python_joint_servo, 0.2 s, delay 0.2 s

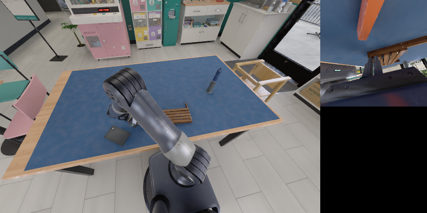R joints -43 53 87 -28 80 -25, 380 157 36, -9 -74 -67, 99 -11 -1, 6. Torso joints 430. Base. Camera 13 140 687, 59 -12 -80, -20 -98 0
arm.servo_j([-0.756, 0.933, 1.523, -0.497, 1.401, -0.431])
arm.gripper.move(0.006)
torso.move(0.430)
base.move(0.000, 0.000, 0.000)

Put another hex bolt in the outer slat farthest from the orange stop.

arm.servo_j([-0.757, 0.940, 1.525, -0.497, 1.392, -0.426])
arm.gripper.move(0.005)
